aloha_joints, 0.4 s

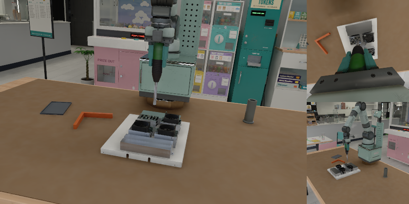R joints 3 13 9 130 -3 37 9, 342 2 268, 0 0 -100, 2 100 0, 37. Camera 1210 152 428, -93 -17 -33, -20 98 7
[0.045, 0.231, 0.151, 2.266, -0.054, 0.650, 0.160, 0.39]

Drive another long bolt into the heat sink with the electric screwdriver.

[0.074, 0.262, 0.134, 2.269, -0.062, 0.615, 0.122, 0.29]
